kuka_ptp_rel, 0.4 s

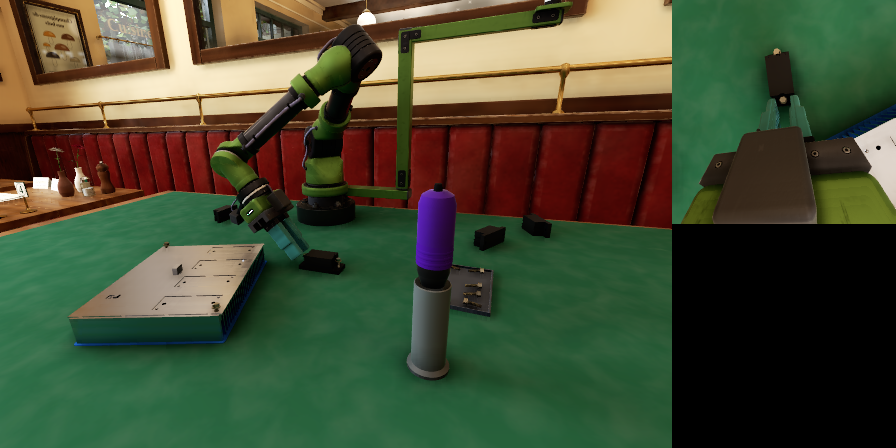R joints -47 54 -67 128 49 108 162, 312 87 34, -3 62 -79, 100 5 0, 19. Camera 831 410 283, -86 -40 -31, -40 91 -4

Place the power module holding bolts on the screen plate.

PTP_REL {A1 1.13, A2 -9.13, A3 3.17, A4 -0.90, A5 -13.31, A6 2.90, A7 -5.14}
GRIP(58.8)
